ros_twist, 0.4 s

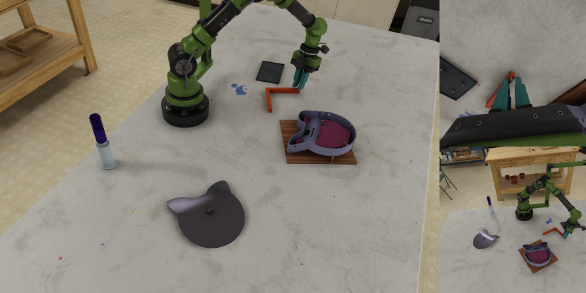R 323 299 40, -5 -18 -98, 95 -32 1, 15. Camera 542 -841 811, -31 64 -70, 90 44 1

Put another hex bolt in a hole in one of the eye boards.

twist: {linear: {x: 0.000, y: 0.000, z: 0.000}, angular: {x: 0.00, y: 0.00, z: 0.00}}
gripper: {position: 0.003}
